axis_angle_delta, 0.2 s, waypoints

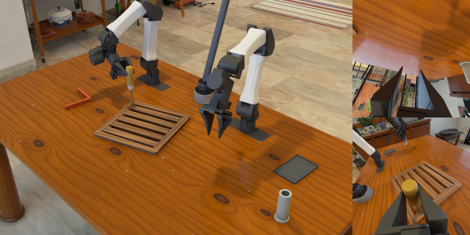R 298 -172 187, 14 90 -40, 99 -15 0, 31. L 346 366 148, 56 14 -82, -24 97 0, 40. Camera 1321 1198 1026, -58 -61 -54, -72 69 -2

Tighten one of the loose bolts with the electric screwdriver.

right position: -0.1 0.1 0.0; rotation: -0.52 -0.78 0.34 0.4; gripper: 2.1
left position: 0.0 0.0 0.0
